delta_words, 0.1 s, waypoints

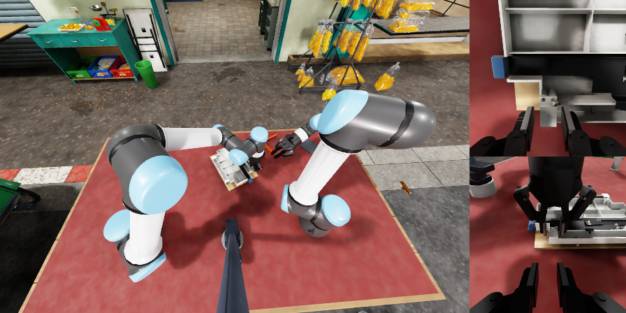R 240 742 521, -78 47 -42, -47 0 88, 20. L 108 790 464, 0 100 1, -49 -1 87, 30. Camera 852, 0 83 56, 100 0 0

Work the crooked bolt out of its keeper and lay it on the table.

R right 1 tipaway 0 L up 8 tipnear 1
